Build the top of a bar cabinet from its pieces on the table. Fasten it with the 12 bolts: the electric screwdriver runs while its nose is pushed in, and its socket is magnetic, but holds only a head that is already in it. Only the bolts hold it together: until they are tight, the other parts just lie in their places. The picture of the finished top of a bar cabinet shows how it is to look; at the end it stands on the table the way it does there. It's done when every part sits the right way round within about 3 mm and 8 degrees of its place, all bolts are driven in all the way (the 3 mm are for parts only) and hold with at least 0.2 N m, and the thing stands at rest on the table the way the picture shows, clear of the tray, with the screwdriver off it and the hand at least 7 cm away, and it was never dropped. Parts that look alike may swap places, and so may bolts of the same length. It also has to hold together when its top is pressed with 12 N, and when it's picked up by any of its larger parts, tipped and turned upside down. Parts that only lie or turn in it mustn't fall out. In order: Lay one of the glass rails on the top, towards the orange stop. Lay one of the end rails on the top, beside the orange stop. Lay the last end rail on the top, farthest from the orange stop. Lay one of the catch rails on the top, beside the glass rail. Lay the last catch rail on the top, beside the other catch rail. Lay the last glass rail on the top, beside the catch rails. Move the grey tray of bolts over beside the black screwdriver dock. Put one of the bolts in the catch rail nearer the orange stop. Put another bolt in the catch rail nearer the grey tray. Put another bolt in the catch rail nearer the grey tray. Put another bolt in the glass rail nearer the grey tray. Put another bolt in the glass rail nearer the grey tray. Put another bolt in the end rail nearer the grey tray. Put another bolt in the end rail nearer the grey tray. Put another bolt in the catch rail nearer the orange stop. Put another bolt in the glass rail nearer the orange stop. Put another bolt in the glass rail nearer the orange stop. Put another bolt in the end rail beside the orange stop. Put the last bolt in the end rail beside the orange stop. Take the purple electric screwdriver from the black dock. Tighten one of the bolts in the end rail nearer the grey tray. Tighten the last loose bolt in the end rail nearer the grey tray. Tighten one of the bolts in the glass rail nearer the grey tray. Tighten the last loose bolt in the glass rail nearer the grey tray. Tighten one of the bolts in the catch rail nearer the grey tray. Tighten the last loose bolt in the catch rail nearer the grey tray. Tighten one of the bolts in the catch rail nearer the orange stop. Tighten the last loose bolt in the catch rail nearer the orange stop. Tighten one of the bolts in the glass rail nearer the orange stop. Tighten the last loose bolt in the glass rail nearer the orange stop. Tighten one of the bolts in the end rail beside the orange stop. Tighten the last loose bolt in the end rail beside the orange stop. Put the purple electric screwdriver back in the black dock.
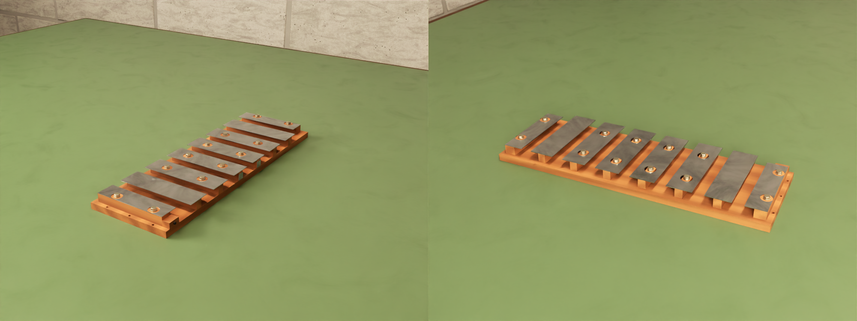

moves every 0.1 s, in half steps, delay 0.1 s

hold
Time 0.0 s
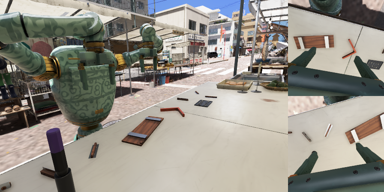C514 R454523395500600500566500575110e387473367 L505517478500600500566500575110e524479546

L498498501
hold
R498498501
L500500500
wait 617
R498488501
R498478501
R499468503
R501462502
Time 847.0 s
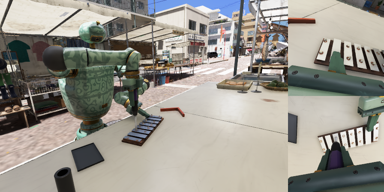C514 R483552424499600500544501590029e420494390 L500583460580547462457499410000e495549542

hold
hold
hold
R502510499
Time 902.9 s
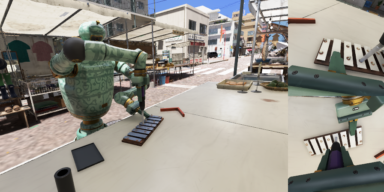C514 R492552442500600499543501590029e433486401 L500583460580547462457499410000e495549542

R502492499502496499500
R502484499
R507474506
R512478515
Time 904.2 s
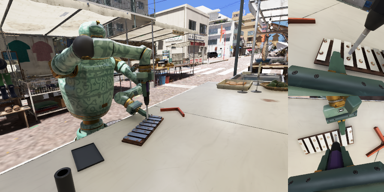C514 R498548450500600500544500590029e440484408 L500583460580547462457499410000e495549542

hold
hold
hold
hold
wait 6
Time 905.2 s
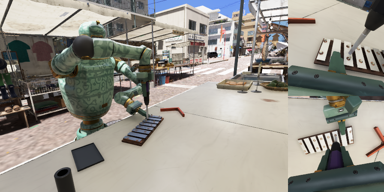C514 R498548450500600500544500590029e440484408 L500583460580547462457499410000e495549542

hold
hold
hold
hold
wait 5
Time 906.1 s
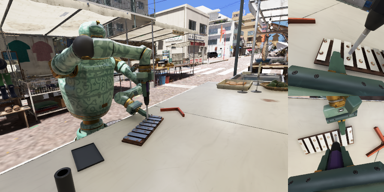C514 R498548450500600500544500590029e440484408 L500583460580547462457499410000e495549542

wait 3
R500500500
R498500501
R494500500
R492502501
R494502500499500503500
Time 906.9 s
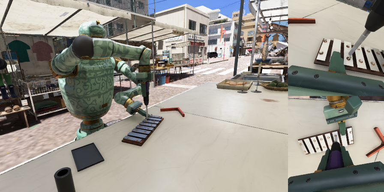C514 R497548450501600500544500590029e439484407 L500583460580547462457499410000e495549542

hold
R500500500
hold
hold
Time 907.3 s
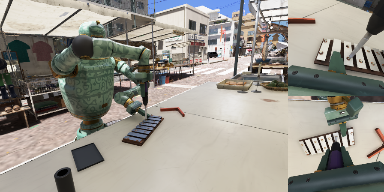C514 R496548450499600499544501590029e439484407 L500583460580547462457499410000e495549542

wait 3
R502500499
R502504499
R502508499
R502510499
